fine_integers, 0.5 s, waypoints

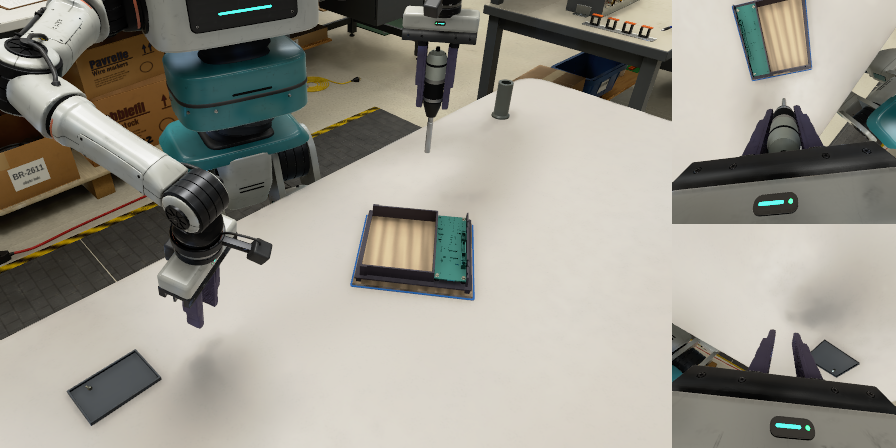R 505 -232 80, -29 -4 -96, 64 -75 -17, 32. L 335 291 241, 1 -2 -100, -63 -78 1, 37. Base. Camera 1157 -319 718, -71 35 -61, 45 89 -1
50478,-23250,8013,-28375,-10900,4399,3150,33497,29077,24063,29495,-10412,250,3681,0,0,0

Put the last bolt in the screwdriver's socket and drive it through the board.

50299,-40011,6395,-30633,-8287,8368,3951,33504,29093,24151,29493,-10415,255,2035,1,2,0
